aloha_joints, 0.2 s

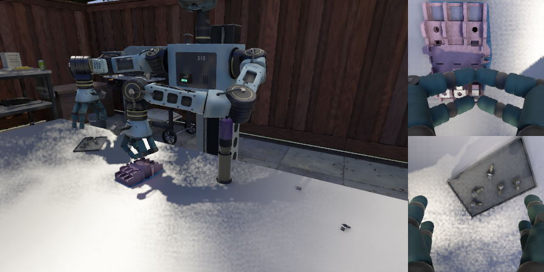R joints 55 78 -53 120 85 -95 29, 401 -331 91, 0 0 -100, 99 17 0, 112, tips 19 -66 131, 19 66 131, -19 66 131, -19 -66 131. L joints 66 15 -70 85 62 -98 146, 495 19 39, 6 -1 -100, -11 -99 0, 0, tips 19 6 109, 19 -7 109, -19 -9 109, -19 9 109. Torso joints 590. Base. Camera 1003 543 375, -82 -46 -34, -49 87 1
[1.151, 0.258, -1.218, 1.479, 1.087, -1.713, 2.555, 0.00, 0.019, 0.006, 0.109, 0.019, -0.007, 0.109, -0.019, -0.009, 0.109, -0.019, 0.009, 0.109, 0.952, 1.358, -0.923, 2.087, 1.481, -1.664, 0.512, 1.00, 0.019, -0.066, 0.131, 0.019, 0.066, 0.131, -0.019, 0.066, 0.131, -0.019, -0.066, 0.131, 0.590, 0.000, 0.000, 0.000]

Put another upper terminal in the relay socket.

[1.148, 0.261, -1.219, 1.483, 1.085, -1.711, 2.557, 0.00, 0.019, 0.005, 0.108, 0.019, -0.005, 0.108, -0.019, -0.007, 0.108, -0.019, 0.007, 0.108, 0.952, 1.358, -0.923, 2.087, 1.481, -1.665, 0.512, 1.00, 0.019, -0.066, 0.131, 0.019, 0.066, 0.131, -0.019, 0.066, 0.131, -0.019, -0.066, 0.131, 0.590, 0.000, 0.000, 0.000]
